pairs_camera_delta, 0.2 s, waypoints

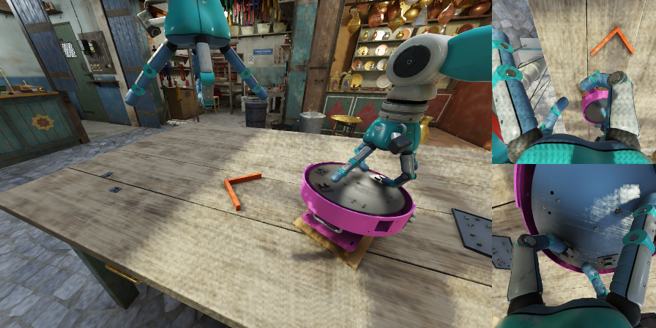R 278 29 357, 3 87 48, -19 -47 86, 38, tips 0 -26 111, 96 0 108, 0 25 111, -96 0 108. L -63 -91 254, 0 88 48, -32 -45 83, 29, tips 0 21 111, 96 0 109, 0 -21 111, -96 0 109. Base. Head 26 28. Camera 321, 0 -88 -48

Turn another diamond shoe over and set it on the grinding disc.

R: position x=+0 y=+1 z=+2 grip=+1 thumb thumb_x=+0 thumb_y=+0 thumb_z=-1 index index_x=+0 index_y=+0 index_z=+0 middle middle_x=+0 middle_y=+0 middle_z=+0 ring ring_x=+0 ring_y=+0 ring_z=+0 | L: position x=+0 y=+0 z=+0 grip=-1 thumb thumb_x=+0 thumb_y=-1 thumb_z=+0 index index_x=+0 index_y=+0 index_z=+0 middle middle_x=+0 middle_y=+0 middle_z=+0 ring ring_x=+0 ring_y=+0 ring_z=+0 | head pan=+0.1 tilt=+0.0
